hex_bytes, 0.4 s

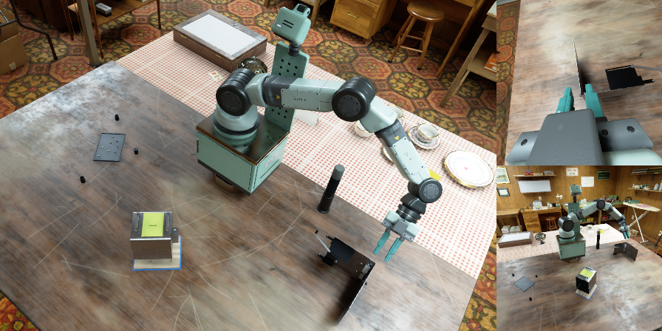R 496 1016 594, -42 71 -56, -80 0 60, 24. Camera 1198, 8 75 66, 99 -10 0

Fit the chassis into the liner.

7DC7DF86F80182080CBD8
